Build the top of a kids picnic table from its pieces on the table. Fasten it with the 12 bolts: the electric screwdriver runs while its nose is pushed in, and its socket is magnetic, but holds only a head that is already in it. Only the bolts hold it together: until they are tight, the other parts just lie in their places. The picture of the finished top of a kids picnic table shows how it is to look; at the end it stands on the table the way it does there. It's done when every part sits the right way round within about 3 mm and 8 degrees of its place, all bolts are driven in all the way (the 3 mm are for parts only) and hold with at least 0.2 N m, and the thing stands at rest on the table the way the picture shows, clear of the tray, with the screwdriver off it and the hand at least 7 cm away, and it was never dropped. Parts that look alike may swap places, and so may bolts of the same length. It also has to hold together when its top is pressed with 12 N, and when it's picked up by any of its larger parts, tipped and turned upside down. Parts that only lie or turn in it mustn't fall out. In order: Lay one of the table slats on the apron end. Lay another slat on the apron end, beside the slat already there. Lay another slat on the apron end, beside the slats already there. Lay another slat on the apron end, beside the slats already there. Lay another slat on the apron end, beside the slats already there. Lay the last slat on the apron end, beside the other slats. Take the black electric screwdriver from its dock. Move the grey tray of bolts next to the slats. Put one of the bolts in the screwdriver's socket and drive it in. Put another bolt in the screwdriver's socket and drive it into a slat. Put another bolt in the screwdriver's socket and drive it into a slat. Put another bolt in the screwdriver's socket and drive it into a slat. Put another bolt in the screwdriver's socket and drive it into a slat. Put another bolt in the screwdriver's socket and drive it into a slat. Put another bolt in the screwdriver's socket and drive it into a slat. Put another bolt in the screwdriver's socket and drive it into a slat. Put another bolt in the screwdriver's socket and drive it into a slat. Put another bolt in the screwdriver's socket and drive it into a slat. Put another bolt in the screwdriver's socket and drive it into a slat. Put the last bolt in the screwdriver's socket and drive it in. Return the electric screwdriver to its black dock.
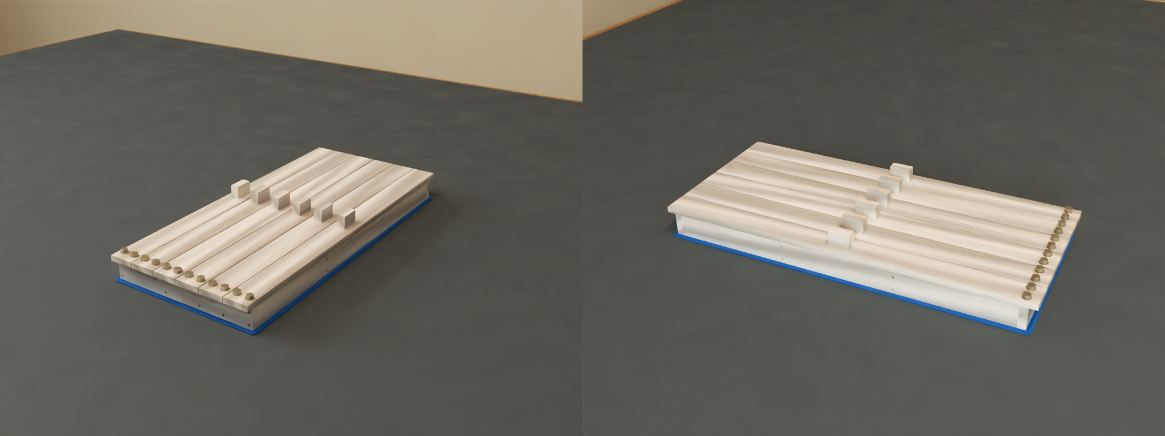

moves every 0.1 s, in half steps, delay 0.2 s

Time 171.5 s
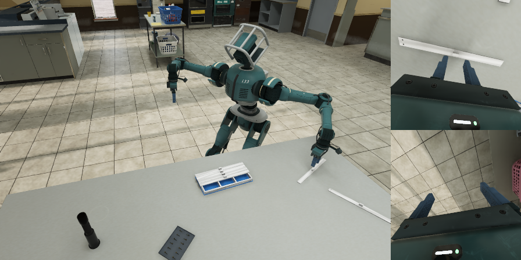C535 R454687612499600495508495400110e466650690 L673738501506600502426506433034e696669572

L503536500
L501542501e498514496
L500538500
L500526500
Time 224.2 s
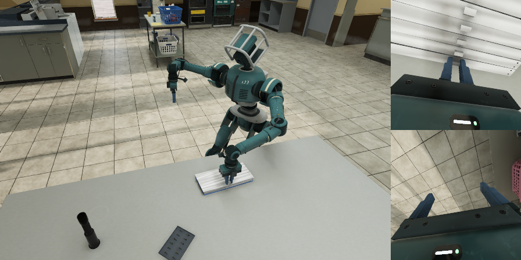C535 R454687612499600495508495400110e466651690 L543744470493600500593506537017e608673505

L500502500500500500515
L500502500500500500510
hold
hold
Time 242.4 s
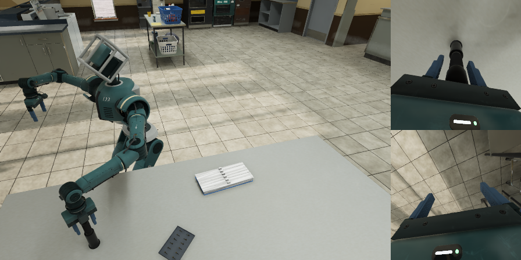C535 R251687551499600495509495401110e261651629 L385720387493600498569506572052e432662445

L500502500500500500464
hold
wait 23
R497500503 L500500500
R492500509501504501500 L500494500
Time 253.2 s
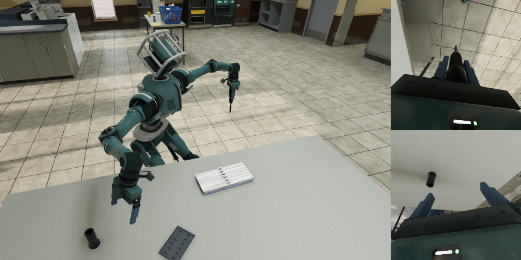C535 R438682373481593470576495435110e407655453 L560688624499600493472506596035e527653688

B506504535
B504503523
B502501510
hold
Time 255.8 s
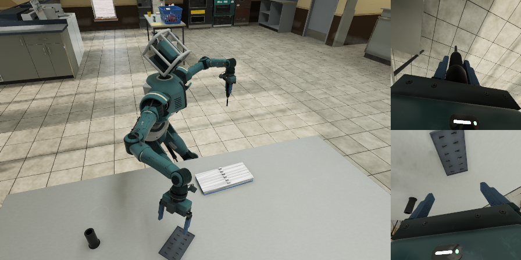C535 R476711377486593467585495448110e429659452 L557688644500600493457506590035e514653702

R500584500
R501568501
R501544501
R501526501
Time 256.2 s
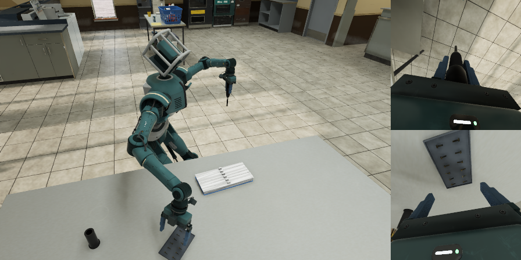C535 R476730377486593467585495448110e432662451 L557688644500600493457506590035e514653702

hold
hold
hold
hold
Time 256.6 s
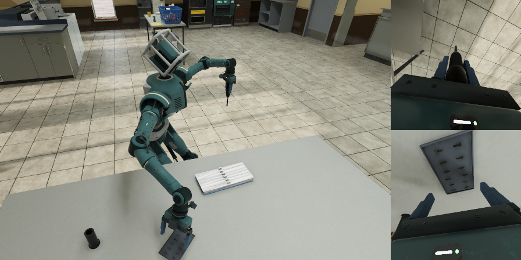C535 R477735377486593467585494448110e434663451 L557688644500600493457506590035e514653702

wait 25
R501508501
R504516504500498500500
R509530508
R514542511
R513544510
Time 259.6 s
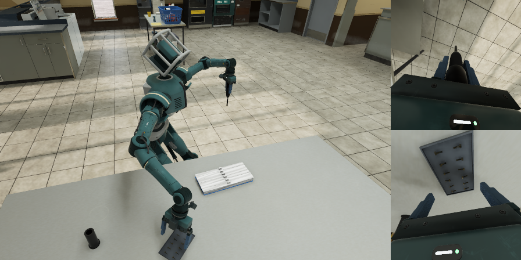C535 R477736377486593467585494448110e434663451 L557688644500600493457506590035e514653702

R507538507
R504528504
R501516501
R500508500
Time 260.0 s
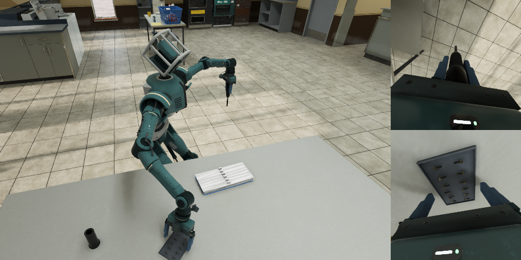C535 R479745379486593467586495449110e438665451 L557688644500600493457506590035e514653702

hold
hold
R500500500500500500474
hold
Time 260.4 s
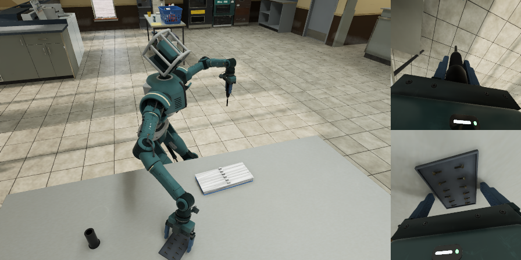C535 R480747380486593467586494449110e439666451 L557688644500600493457506590035e514653702

hold
hold
hold
hold
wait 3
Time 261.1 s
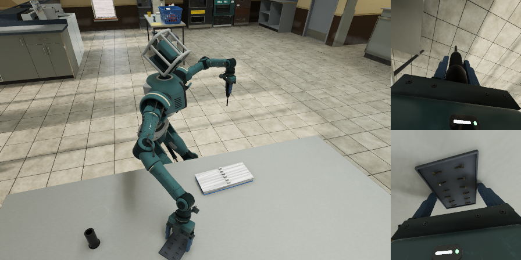C535 R480747380486593467586494449096e439666451 L557688644500600493457506590035e514653702

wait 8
R500498500 L500498492500494500500
R500492500 L501498482500488500500
R500482500 L502498460500474500500
R500470500 L504498440500460500500
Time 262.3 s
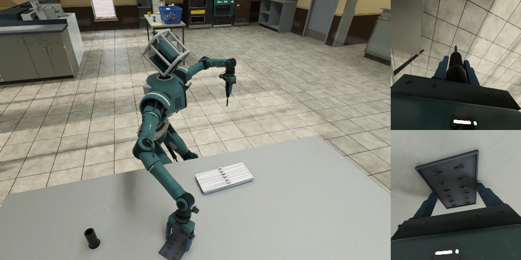C535 R480747380486593467586494449096e439666451 L557688644500600493455506589035e515653702

R500454500 L505498422500448500500
R501450499 L508498411500440500500
R501452501500498500500 L507498405499434499500
R502456504 L507498402499432499500e552480431
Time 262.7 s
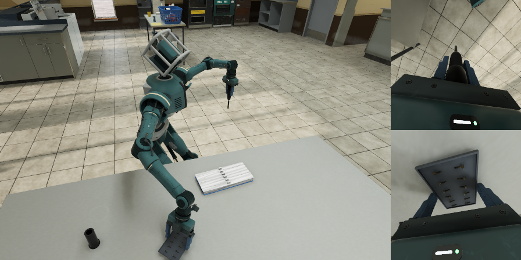C535 R480743380486594467586495449096e436665451 L558688631501600494433505574035e523651695

R509460514500494500500 L507498402499432499500
R519468526500488500500 L507498402499434499500
R532480544500480500500 L509498404499434499500
R543488557500474500500 L509496404500432500500
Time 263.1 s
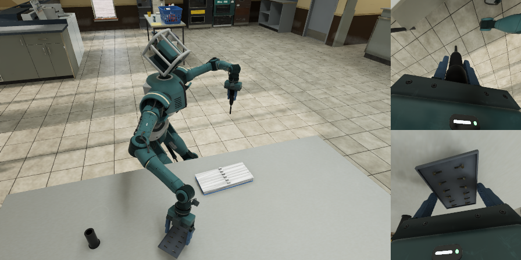C535 R480734381487594467587495451096e433662451 L560688610504600496406506534035e534647679

R548492565500470500500 L507496402499432499500e526478412
R548492568500468500500 L507496402499432499500
R550492569499468499500 L509496404499434499500
R550492569499470499500 L509496404499434499500
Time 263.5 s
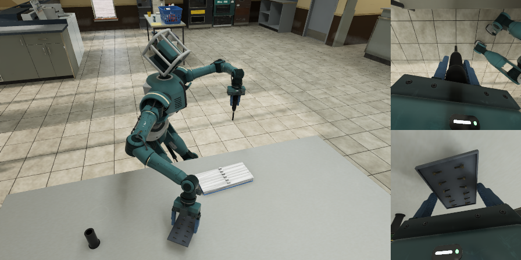C535 R490732392493594466594495467096e429661452 L562688589506600498401506486035e542644661

R553496569500468500500 L508496413499438499500
R553496569500468500500 L505496425499446499500
R550494569500468500500 L503498448499462499500
R549492571500468500500e518496498 L502498466499476499500
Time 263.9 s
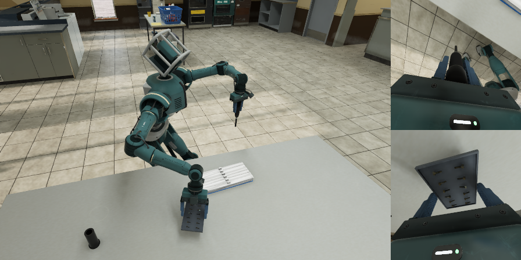C535 R502732408502593465599494490096e429662452 L564688568506600501419506442035e544641641

R550492572500468500500 L501496484500488500500
R550494572500468500500 L500498497500496500500
R550496572500468500500
R549494574499468499500e532500498
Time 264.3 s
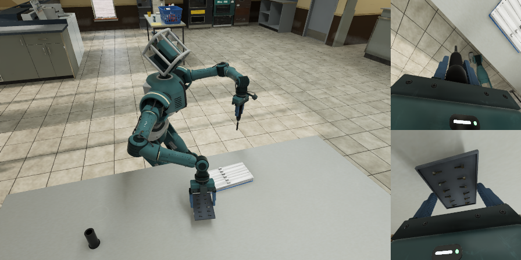C535 R513732424510594466599495514096e433661451 L564688560506600502432506427035e544640632

R549492574499468499500
R551492571500468500500
R546494565500470500500
R540494557499474499500e535498500
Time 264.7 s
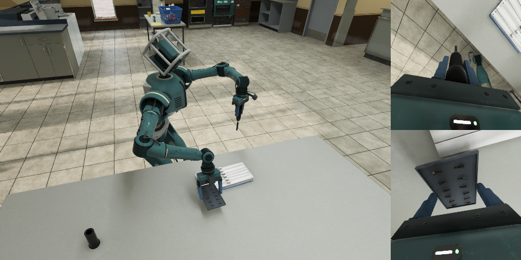C535 R525732440518593469593495537096e439662451 L564688560506600502432506427035e544640632

R527494542499482499500
R518492528499488499500
R507494513500494500500
R503494506
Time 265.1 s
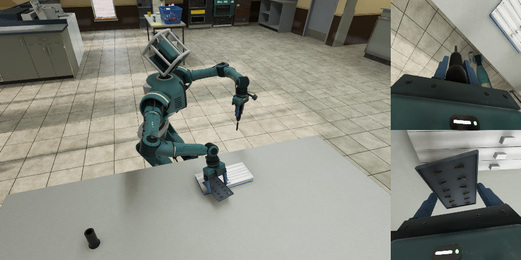C535 R534732453523593473584495554096e447662451 L564688560506600502432506427035e544641632

hold
hold
hold
hold
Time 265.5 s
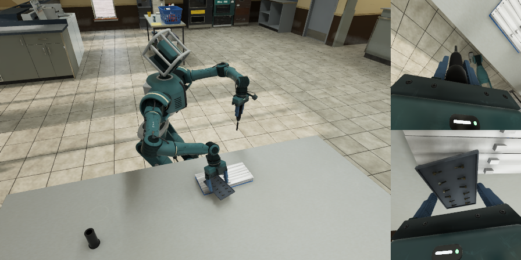C535 R535732455524593474583495556096e448662451 L564688560506600502432506427035e544641632

B501502498
B502504493
B505508487
B507512481
B509516475
B511518470
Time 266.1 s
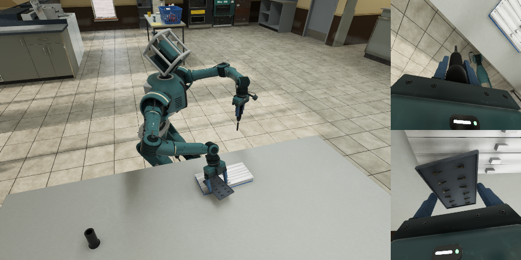C535 R533732455523593473584495554096e446662453 L565688559506600502431506428035e546641632

B513521465
B514524461
B516527456
B518530452
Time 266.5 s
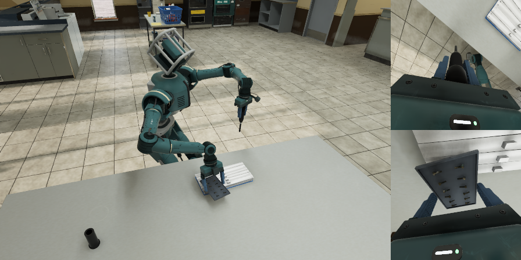C535 R528732454521593471588495547096e441662459 L569688555507600502425506434035e556641629

B519532448
B520533445
B522535443
L500496500 B523536440
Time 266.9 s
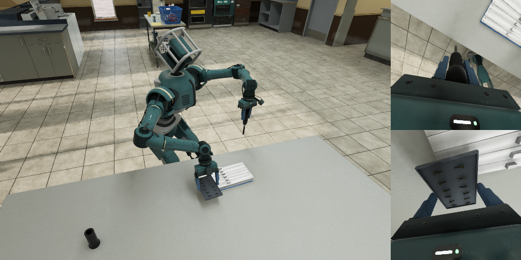C535 R519732453517593469594495534096e434662470 L574688547507600501417506445035e571641623

B523537438
B524538437
B524539437
B524539436
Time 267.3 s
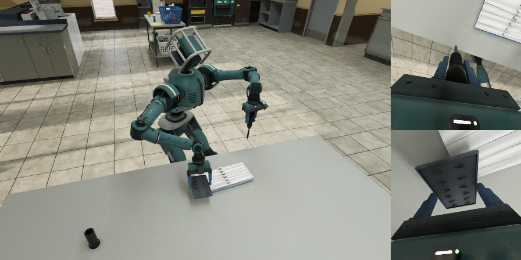C535 R508732453511593466598495517096e427662485 L578688537507600500408506461035e589641611

B524538436
L499498501 B524538437
B523537439
B522536442
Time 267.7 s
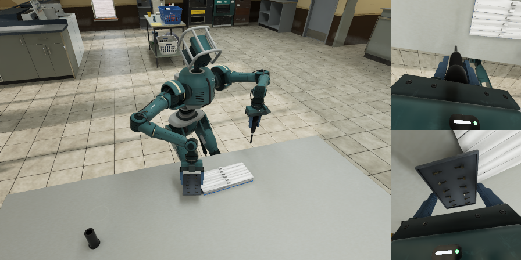C535 R496732456504593465600495498096e423662503 L581688525507600498403506479035e605640596

B521535443
B520533446
B519531449
B518528453
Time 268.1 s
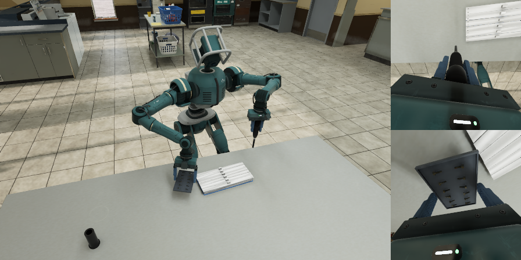C535 R486732461498593464598495481096e422662519 L581688514506600497400506496035e618641580

B516526458
B514523462
B512520467
B510517472
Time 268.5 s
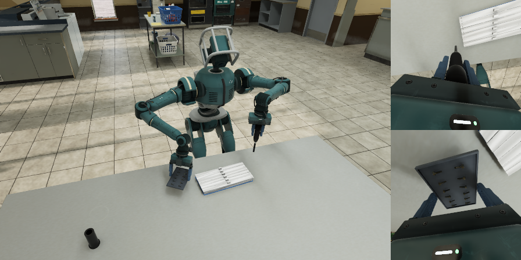C535 R478732466493593465594495467096e423662533 L580688505506600497401506510035e626641565

B508514478
B506511483
B504507489
B502503494
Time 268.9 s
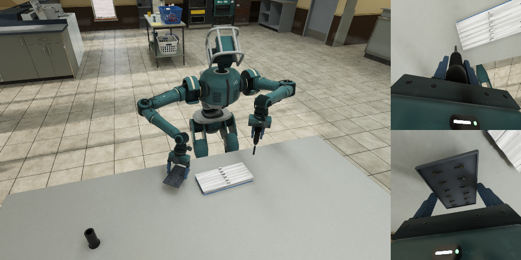C535 R474732469490593466591495459096e425662541 L579688499505600496402506519035e629641555

hold
hold
hold
hold
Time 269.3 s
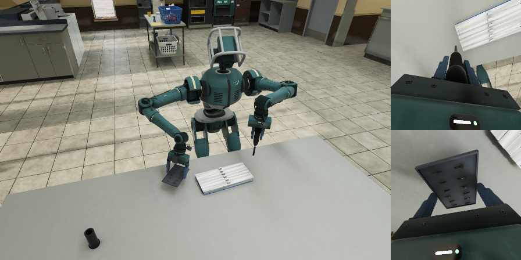C535 R473732470489593466590495457096e425662543 L578688498505600496402506521035e630641553

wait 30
R501496501
R501504501
R500516503
R500528503
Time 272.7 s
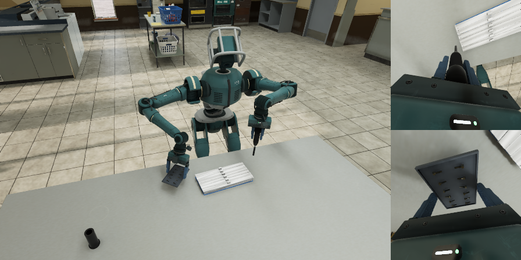C535 R473733470489593466590495457096e425663543 L578688498505600496402506521035e630641553

R499538501
R501542501
R501536501
R503524503
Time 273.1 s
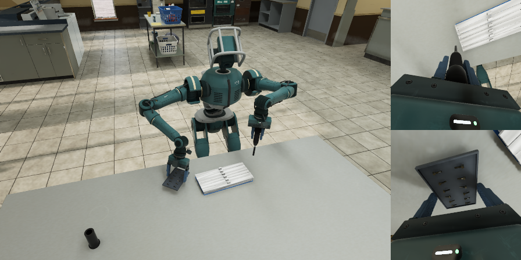C535 R473741470489593466590495457096e426664541 L578688498505600496402506521035e630641553

R500514503
R500506503
R500500503
hold
